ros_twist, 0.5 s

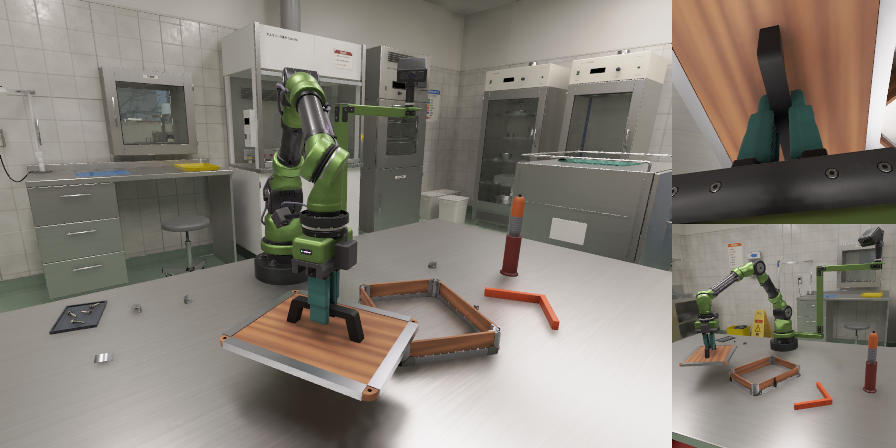R 429 -183 124, 0 0 -100, -41 91 0, 15. Camera 826 -476 386, -76 60 -25, 62 79 1

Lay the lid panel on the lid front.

twist: {linear: {x: -0.015, y: 0.215, z: 0.019}, angular: {x: -0.01, y: 0.00, z: -0.69}}
gripper: {position: 0.000}
